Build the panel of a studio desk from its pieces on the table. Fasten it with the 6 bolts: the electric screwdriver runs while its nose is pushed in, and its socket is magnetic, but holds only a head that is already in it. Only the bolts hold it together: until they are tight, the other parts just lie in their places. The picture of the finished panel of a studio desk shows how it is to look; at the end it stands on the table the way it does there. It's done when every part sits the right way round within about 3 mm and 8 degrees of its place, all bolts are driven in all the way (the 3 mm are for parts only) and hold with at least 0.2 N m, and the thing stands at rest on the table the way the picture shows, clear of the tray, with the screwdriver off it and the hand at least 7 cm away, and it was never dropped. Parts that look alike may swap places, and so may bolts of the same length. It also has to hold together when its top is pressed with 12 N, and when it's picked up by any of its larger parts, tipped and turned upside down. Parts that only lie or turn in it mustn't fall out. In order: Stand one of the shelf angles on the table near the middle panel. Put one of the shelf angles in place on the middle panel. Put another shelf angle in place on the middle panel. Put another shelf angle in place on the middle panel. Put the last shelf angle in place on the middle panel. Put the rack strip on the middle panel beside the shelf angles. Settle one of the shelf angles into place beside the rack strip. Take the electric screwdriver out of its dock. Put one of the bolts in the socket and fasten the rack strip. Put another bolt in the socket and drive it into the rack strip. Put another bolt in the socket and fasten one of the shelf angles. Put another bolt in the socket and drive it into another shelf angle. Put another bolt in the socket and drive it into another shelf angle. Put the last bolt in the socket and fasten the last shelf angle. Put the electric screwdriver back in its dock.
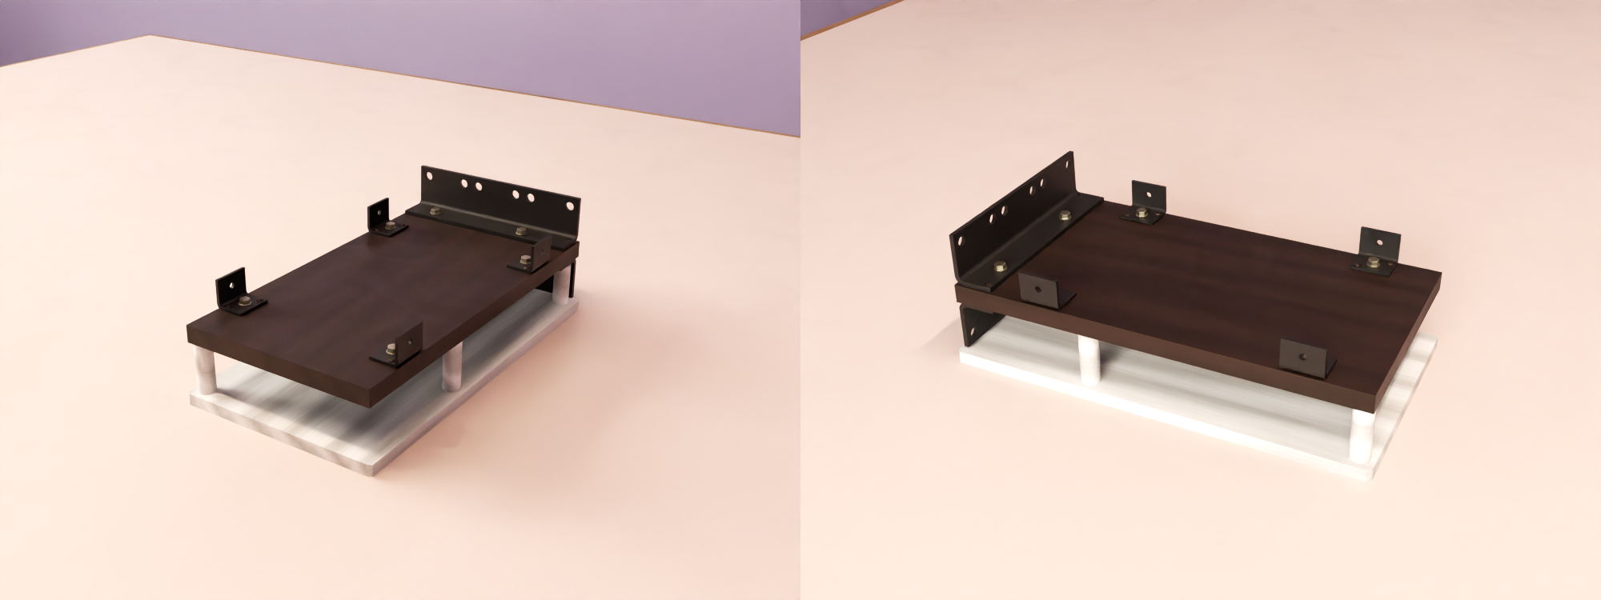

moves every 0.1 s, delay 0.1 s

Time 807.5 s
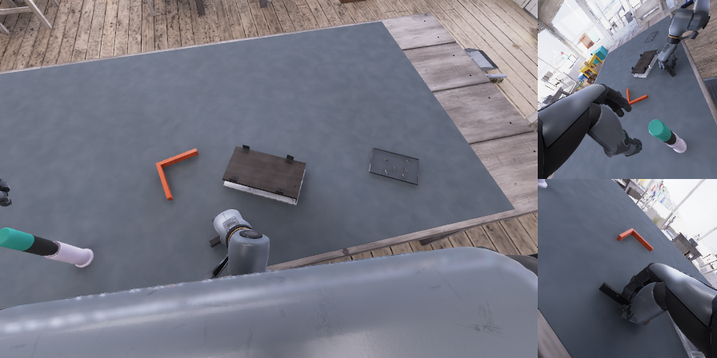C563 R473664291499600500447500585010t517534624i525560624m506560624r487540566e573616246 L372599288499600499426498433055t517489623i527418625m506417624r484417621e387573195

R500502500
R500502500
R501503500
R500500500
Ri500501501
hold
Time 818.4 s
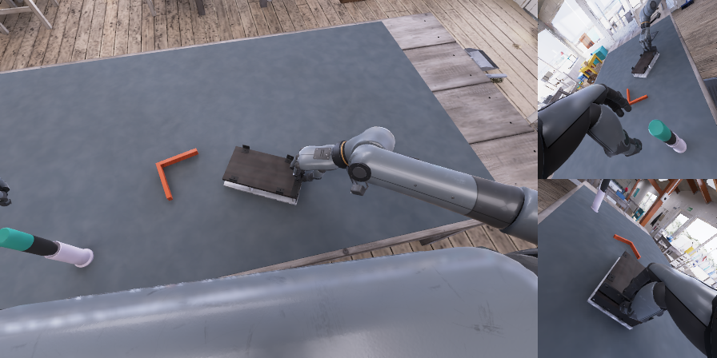C563 R524652329487599503404487526000t517540623i524554625m506554624r486543556e615581266 L372599288499600499426498433055t517489623i527418625m506417624r484417621e387573195

R500503500t502515495
hold
R500502499
R500500500
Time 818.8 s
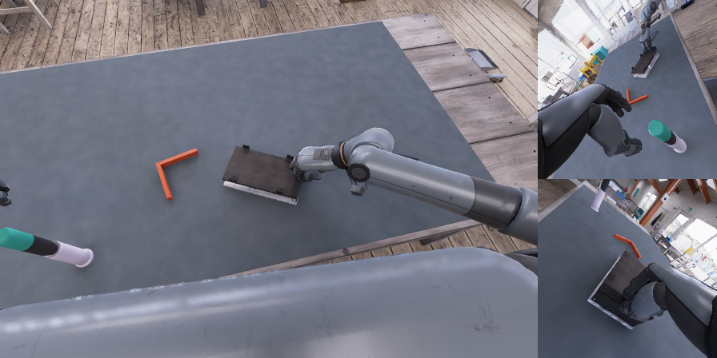C563 R524653329487599503404487526000t517540623i524554625m506554624r486543556e615581266 L372599288499600499426498433055t517489623i527418625m506417624r484417621e387573195

hold
hold
hold
Rt502515494
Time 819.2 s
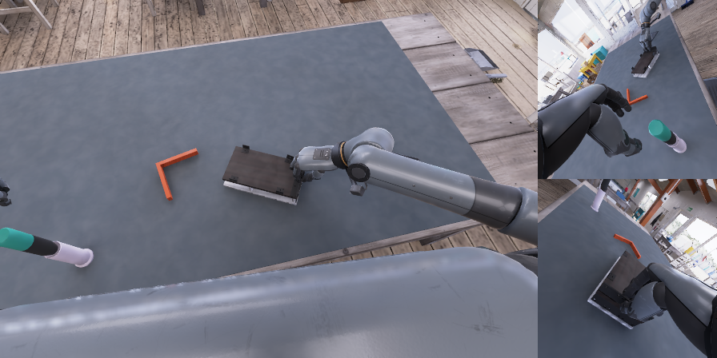C563 R524653329487599503404487526000t517540623i524554625m506555624r486543556e615581266 L372599288499600499426498433055t517489623i527418625m506417624r484417621e387573195

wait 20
Rm500495498
hold
hold
R501501500499499500500
R500501500497499501500
R500502500
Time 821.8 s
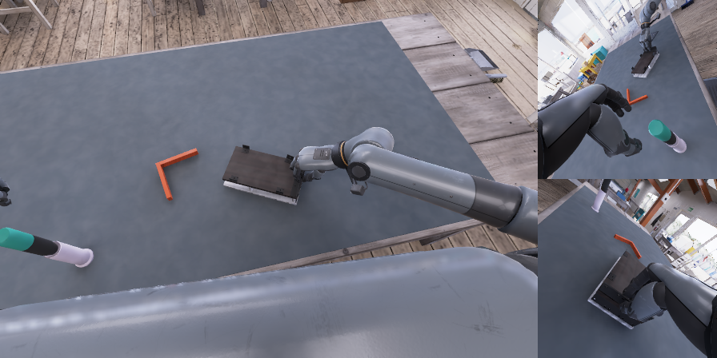C563 R524653329486599501404487525000t517540623i524554625m506555625r486543556e615581267 L372599288499600499426498433055t517489623i527418625m506417624r484417621e387573195

R500502500499501500500
R500502500501502499500
R500502500503502499500
R500502499504501499500
